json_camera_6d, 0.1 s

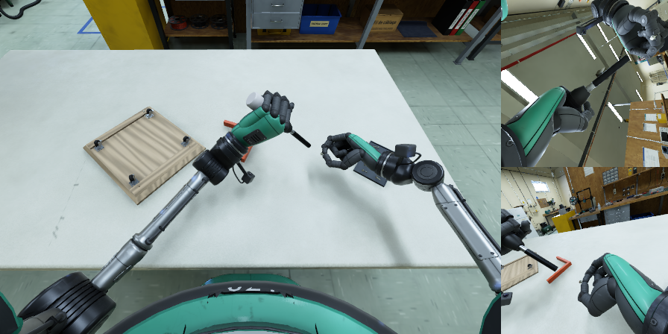R 187 -28 563, -81 26 53, 1 -89 46, 0, tips 18 41 106, 19 53 107, 7 45 63, -10 43 56, -22 42 51. L 69 -156 465, 36 -88 31, -74 -7 67, 0, tips 35 -64 102, 20 -37 68, 6 -36 68, -9 -32 63, -22 -31 61. Base. Head 0 52. Camera 562, 0 -54 -84
{"right": {"position": [0.187, -0.028, 0.563], "rotation": [-0.588, -0.381, -0.714, 0.014, -0.887, 0.462], "gripper": 0.000, "thumb": [0.018, 0.041, 0.106], "index": [0.019, 0.053, 0.107], "middle": [0.007, 0.045, 0.063], "ring": [-0.010, 0.043, 0.056], "little": [-0.022, 0.042, 0.051]}, "left": {"position": [0.069, -0.156, 0.465], "rotation": [0.573, 0.469, 0.671, -0.735, -0.067, 0.675], "gripper": 0.000, "thumb": [0.035, -0.064, 0.102], "index": [0.020, -0.037, 0.068], "middle": [0.006, -0.036, 0.068], "ring": [-0.009, -0.032, 0.063], "little": [-0.022, -0.031, 0.061]}, "base": [0.000, 0.000, 0.000], "head": [0.001, 0.908]}

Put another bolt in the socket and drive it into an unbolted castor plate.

{"right": {"position": [0.172, -0.031, 0.554], "rotation": [-0.557, -0.419, -0.717, 0.046, -0.878, 0.477], "gripper": 0.000, "thumb": [0.019, 0.047, 0.103], "index": [0.020, 0.049, 0.105], "middle": [0.007, 0.045, 0.063], "ring": [-0.010, 0.043, 0.056], "little": [-0.022, 0.042, 0.051]}, "left": {"position": [0.071, -0.155, 0.467], "rotation": [0.572, 0.473, 0.670, -0.736, -0.064, 0.674], "gripper": 0.000, "thumb": [0.035, -0.066, 0.102], "index": [0.020, -0.046, 0.057], "middle": [0.005, -0.045, 0.061], "ring": [-0.011, -0.041, 0.054], "little": [-0.022, -0.039, 0.049]}, "base": [0.000, 0.000, 0.000], "head": [0.003, 0.908]}
